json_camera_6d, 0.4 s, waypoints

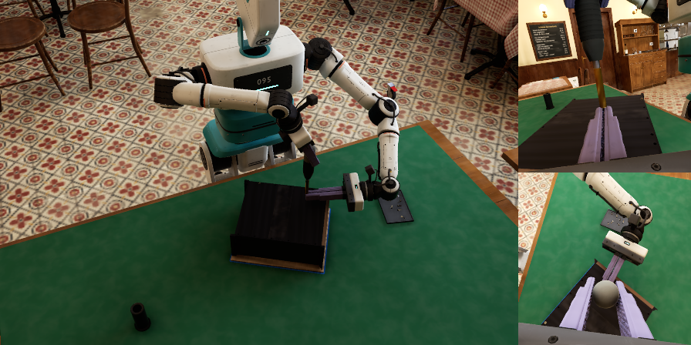R 158 -46 1545, 40 52 75, 37 66 -65, 33. L 162 75 1663, -100 9 5, -3 -71 70, 1. Base. Camera 2160, -2 -70 -71
{"right": {"position": [0.158, -0.046, 1.545], "rotation": [0.838, -0.542, -0.068, 0.373, 0.658, -0.654], "gripper": 0.033}, "left": {"position": [0.162, 0.075, 1.663], "rotation": [-0.093, -0.699, -0.709, -0.028, -0.710, 0.704], "gripper": 0.001}, "base": [0.000, 0.000, 0.000]}

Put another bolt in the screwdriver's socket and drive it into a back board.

{"right": {"position": [0.157, -0.046, 1.544], "rotation": [0.840, -0.539, -0.064, 0.372, 0.658, -0.655], "gripper": 0.001}, "left": {"position": [0.161, 0.072, 1.663], "rotation": [-0.054, -0.701, -0.711, -0.030, -0.711, 0.703], "gripper": 0.000}, "base": [0.000, 0.000, 0.000]}
